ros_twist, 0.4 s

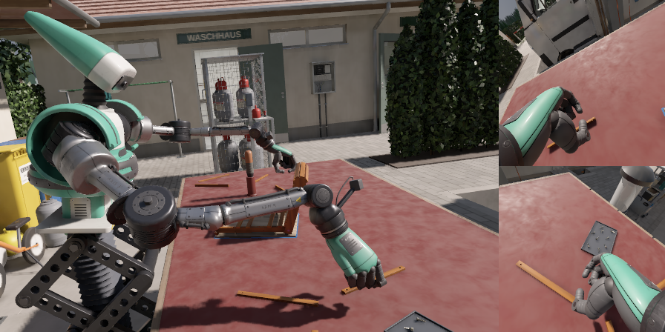R 659 -400 48, 18 39 -90, 42 -86 -29, 13, tips 17 27 107, 17 66 108, 7 44 74, -10 40 66, -21 39 59. L 669 313 112, 0 -14 -99, -99 -16 2, 5, tips 17 -32 106, 18 -62 108, 6 -43 74, -10 -40 66, -22 -39 59. Base. Camera 357 -1045 481, 11 97 -22, 99 -14 -9

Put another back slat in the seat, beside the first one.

right_twist: {linear: {x: 0.135, y: 0.098, z: -0.032}, angular: {x: -0.43, y: -0.22, z: -0.27}}
right_gripper: {position: 0.013}
right_thumb: {thumb_x: 0.000, thumb_y: 0.000, thumb_z: 0.000}
right_index: {index_x: 0.000, index_y: 0.000, index_z: 0.000}
right_middle: {middle_x: 0.000, middle_y: 0.000, middle_z: 0.000}
right_ring: {ring_x: 0.000, ring_y: 0.000, ring_z: 0.000}
right_little: {little_x: 0.000, little_y: 0.000, little_z: 0.000}
left_twist: {linear: {x: 0.043, y: 0.052, z: 0.011}, angular: {x: 0.06, y: -0.01, z: 0.10}}
left_gripper: {position: 0.006}
left_thumb: {thumb_x: 0.000, thumb_y: 0.000, thumb_z: 0.000}
left_index: {index_x: 0.000, index_y: 0.000, index_z: 0.000}
left_middle: {middle_x: 0.000, middle_y: 0.000, middle_z: 0.000}
left_ring: {ring_x: 0.000, ring_y: 0.000, ring_z: 0.000}
left_little: {little_x: 0.000, little_y: 0.000, little_z: 0.000}
cmd_vel: {linear: {x: 0.000, y: 0.000}, angular: {z: 0.000}}
